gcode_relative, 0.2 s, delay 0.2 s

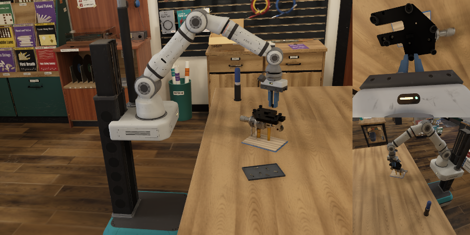R 660 -54 177, 0 0 -100, -81 58 0, 15. Base. Camera 529 -1617 758, -19 91 -38, 98 18 -7

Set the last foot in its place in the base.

G91 G1 X0.3 Y0.1 Z-0.6 A0.0 B0.0 C0.0 S0.0
